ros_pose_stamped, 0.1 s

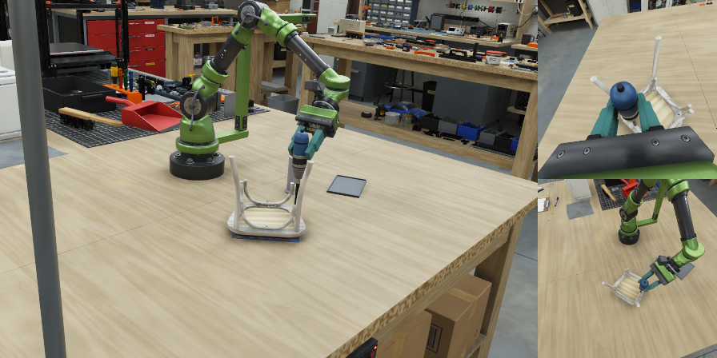R 457 -69 202, 16 -79 -59, -98 -20 0, 35. Camera 1208 -1032 596, -62 70 -36, 73 68 6
pose: {position: {x: 0.4566, y: -0.0687, z: 0.2022}, orientation: {x: 0.692, y: -0.564, z: 0.350, w: 0.284}}
gripper: {position: 0.0350}

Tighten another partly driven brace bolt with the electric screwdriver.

pose: {position: {x: 0.4564, y: -0.0684, z: 0.2036}, orientation: {x: 0.692, y: -0.564, z: 0.351, w: 0.285}}
gripper: {position: 0.0252}
